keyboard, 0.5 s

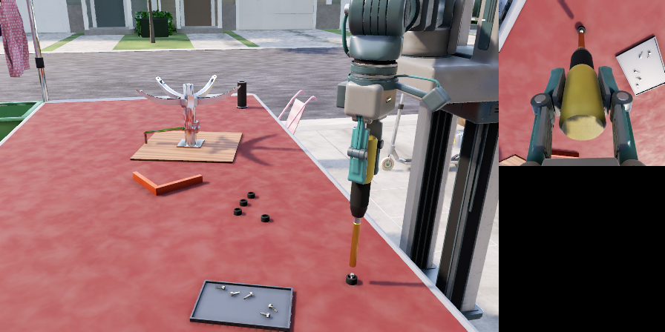R 175 249 631, 0 100 -1, -61 -1 -80, 34. Base. Camera 456, 0 36 93, 100 0 0

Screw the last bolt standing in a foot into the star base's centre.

> a1 f8 s1 x14
